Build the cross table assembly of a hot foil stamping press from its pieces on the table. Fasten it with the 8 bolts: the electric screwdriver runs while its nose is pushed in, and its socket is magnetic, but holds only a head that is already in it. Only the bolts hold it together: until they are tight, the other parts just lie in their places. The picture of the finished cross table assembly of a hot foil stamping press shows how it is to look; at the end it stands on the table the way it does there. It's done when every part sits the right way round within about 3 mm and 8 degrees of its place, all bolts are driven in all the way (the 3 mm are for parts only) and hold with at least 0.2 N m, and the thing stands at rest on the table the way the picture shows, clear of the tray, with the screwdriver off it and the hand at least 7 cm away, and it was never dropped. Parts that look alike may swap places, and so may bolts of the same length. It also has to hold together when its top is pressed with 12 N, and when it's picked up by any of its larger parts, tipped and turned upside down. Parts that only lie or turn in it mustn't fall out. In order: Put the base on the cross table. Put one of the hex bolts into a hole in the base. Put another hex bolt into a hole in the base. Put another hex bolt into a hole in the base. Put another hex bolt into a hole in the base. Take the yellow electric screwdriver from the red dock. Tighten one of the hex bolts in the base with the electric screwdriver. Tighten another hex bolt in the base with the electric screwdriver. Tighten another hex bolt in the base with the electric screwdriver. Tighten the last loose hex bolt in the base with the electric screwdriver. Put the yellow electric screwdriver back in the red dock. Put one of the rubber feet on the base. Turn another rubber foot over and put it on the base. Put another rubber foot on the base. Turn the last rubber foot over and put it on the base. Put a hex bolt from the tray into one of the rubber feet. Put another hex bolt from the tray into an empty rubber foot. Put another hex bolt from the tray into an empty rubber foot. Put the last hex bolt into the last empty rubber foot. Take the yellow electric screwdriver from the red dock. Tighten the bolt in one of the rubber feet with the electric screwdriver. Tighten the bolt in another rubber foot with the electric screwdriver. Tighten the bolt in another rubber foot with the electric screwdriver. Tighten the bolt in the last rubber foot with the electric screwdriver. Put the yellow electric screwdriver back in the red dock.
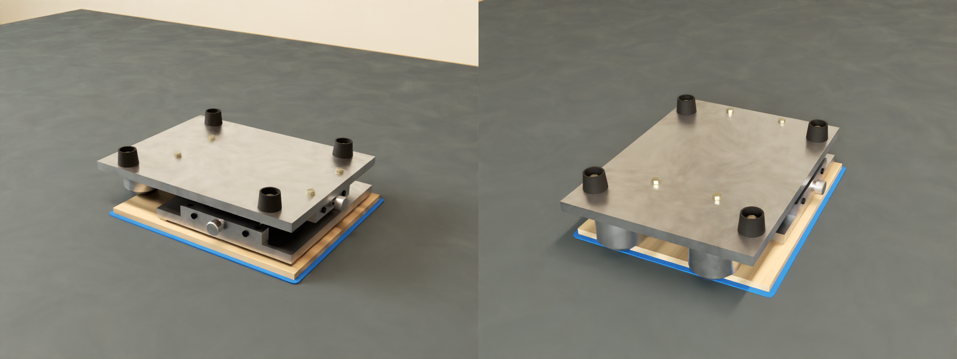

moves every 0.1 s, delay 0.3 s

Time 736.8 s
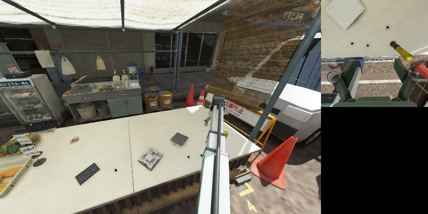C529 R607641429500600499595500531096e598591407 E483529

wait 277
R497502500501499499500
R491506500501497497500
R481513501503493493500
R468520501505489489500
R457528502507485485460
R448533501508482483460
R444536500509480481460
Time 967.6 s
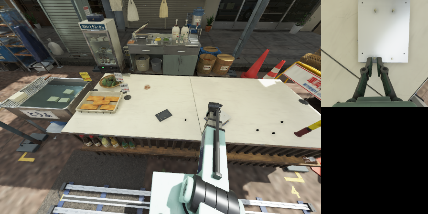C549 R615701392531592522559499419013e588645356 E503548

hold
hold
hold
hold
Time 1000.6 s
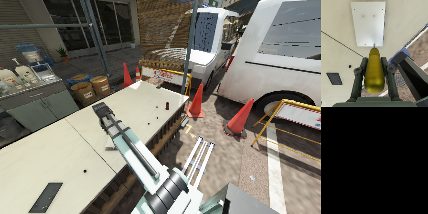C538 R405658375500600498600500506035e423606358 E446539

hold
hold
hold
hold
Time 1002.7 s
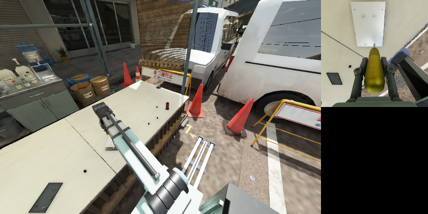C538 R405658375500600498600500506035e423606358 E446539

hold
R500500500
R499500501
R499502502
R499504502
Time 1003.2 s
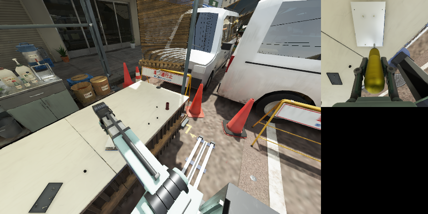C538 R405658375500600498600500506035e423606358 E446539

R499506502501500500500
R499507501
R499507501
R498507501
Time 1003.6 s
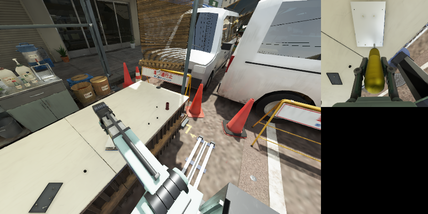C539 R407665375500600498600500506035e424613359 E446539

R498508501
hold
R499509502
R500499501501500499500
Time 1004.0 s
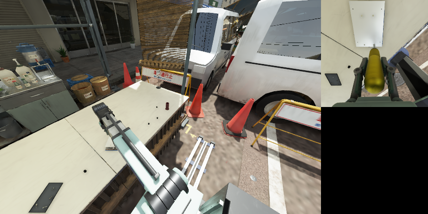C539 R407666375501600497600499507035e423613360 E446539

hold
R500497501
hold
hold
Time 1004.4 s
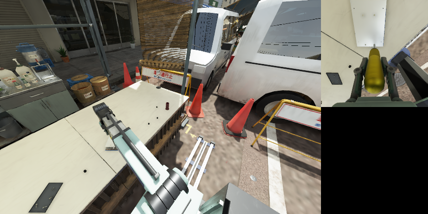C539 R406665375500600496600500507035e424613360 E446539

hold
hold
hold
hold
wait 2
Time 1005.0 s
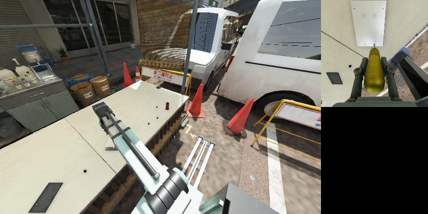C539 R407665375500600496600500507035e424613359 E446539

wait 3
R500501501502500500500
R501500501
hold
R500499501
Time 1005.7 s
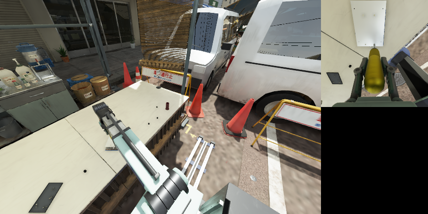C539 R407665375500600496600500507035e424613359 E446539

R500498501
hold
R500497501
hold
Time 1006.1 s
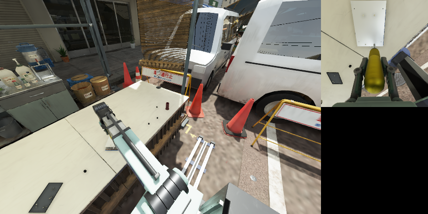C539 R407665375500600497600500507035e425613359 E446539

hold
hold
hold
hold
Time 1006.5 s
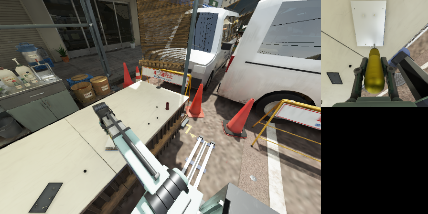C538 R405659375500600497600500507035e422606359 E446539

hold
hold
hold
hold
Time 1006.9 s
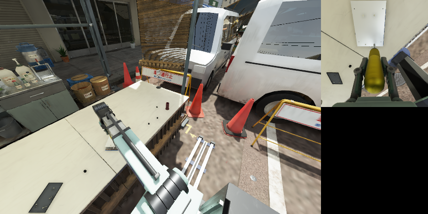C538 R405659375500600497600500507035e423606359 E446539

hold
hold
hold
hold
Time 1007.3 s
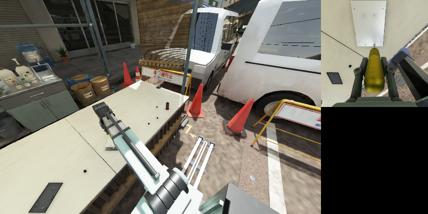C538 R405659375500600497600500507035e423606359 E446539

hold
hold
hold
hold
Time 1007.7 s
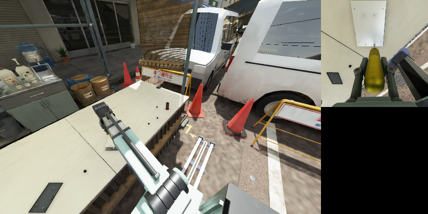C538 R405659375500600497600500507035e423606359 E446539

hold
hold
hold
hold
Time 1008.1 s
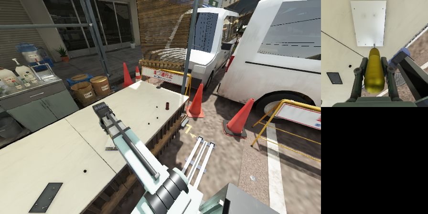C538 R405659375500600497600500507035e422606359 E446539

hold
hold
hold
hold
hold
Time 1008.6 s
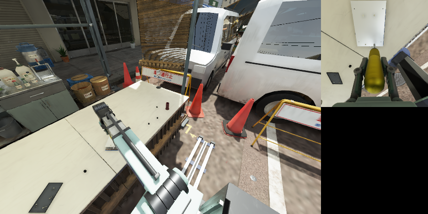C538 R405659375500600497600500507035e422606359 E446539

hold
hold
hold
hold
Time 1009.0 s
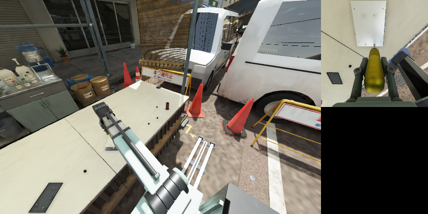C538 R405659375500600497600500507035e422606359 E446539

R500498502
R500499503
R500501503
R500503503
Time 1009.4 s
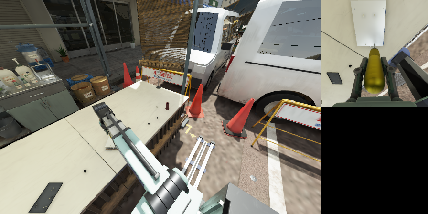C538 R405659375500600497600500507035e422606359 E446539

R501505503
R501506503
R500506502
R500506502
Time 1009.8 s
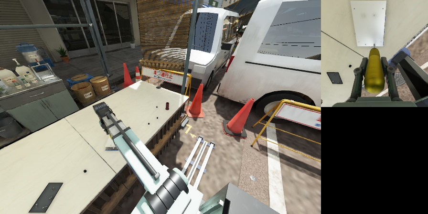C539 R407666376500600496600501507035e425613360 E446539

hold
hold
R500505502
hold
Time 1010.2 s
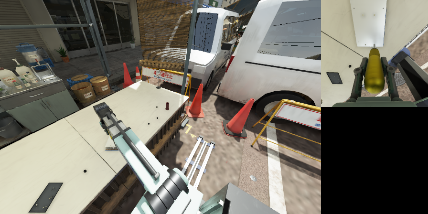C539 R407666376500600496600501507035e425614360 E446539

hold
hold
R500505502
hold
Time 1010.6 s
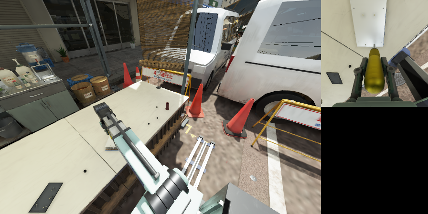C539 R407666376500600496600501507035e425614360 E446539

hold
R500505502
hold
hold
